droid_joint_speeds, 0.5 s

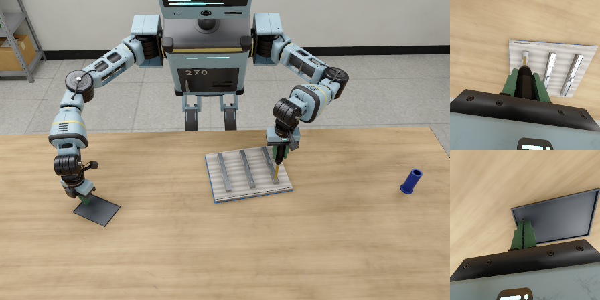R joints 114 47 -112 53 -77 68 -148, 604 -478 775, 0 0 -100, 45 89 0, 2. L joints 109 46 -75 97 85 -100 50, 535 257 930, -1 0 -100, 0 -100 0, 29. Torso joints 390. Base. Camera 1385 19 1871, -68 3 -73, 4 100 0

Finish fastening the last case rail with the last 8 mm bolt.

[0.00, 0.00, 0.00, 0.00, 0.00, 0.00, 0.00, 1.00, 0.00, -0.02, 0.00, -0.03, 0.00, 0.00, -0.01, 1.00, 0.000, 0.000, 0.000, 0.000]
